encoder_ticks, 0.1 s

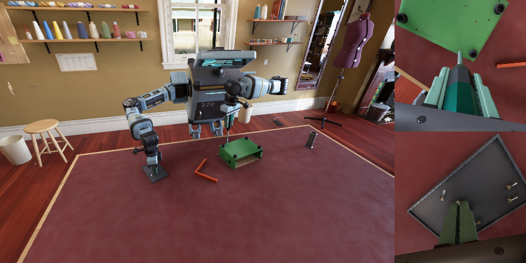R joints 101 68 -80 91 -97 81 115, 510 -456 15, 0 2 -100, -100 4 0, 2. L joints 134 9 -87 94 -76 94 -66, 449 -28 220, -1 0 -100, 48 -88 0, 31. Torso joints 350. Base. Camera 1260 -399 688, -84 20 -51, 23 97 0
3192,2820,1142,3080,947,2971,3358,2,3573,2151,1060,3115,1180,3119,1297,31,350,0,0,2048

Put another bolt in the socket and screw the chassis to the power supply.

3192,2820,1142,3080,947,2971,3358,4,3573,2150,1059,3114,1178,3119,1297,15,350,0,0,2048
